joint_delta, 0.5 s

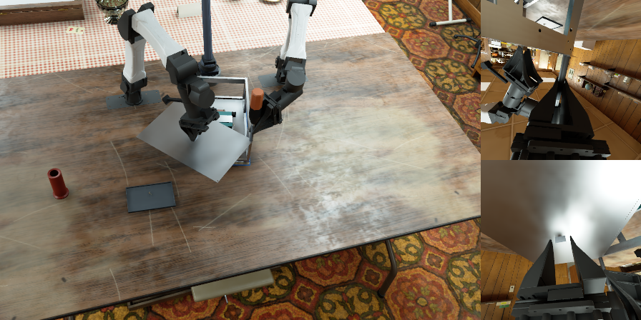R joints 23 9 92 56 84 -17, 398 -149 897, 31 26 -91, -66 75 -2, 32. L joints 22 4 120 -15 49 -13, 443 30 927, 40 -88 -26, 91 42 0, 10. Camera 1401 -410 2071, -58 25 -78, 29 95 9

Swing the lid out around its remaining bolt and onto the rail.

R501500499502501502475 L500500500500500500490
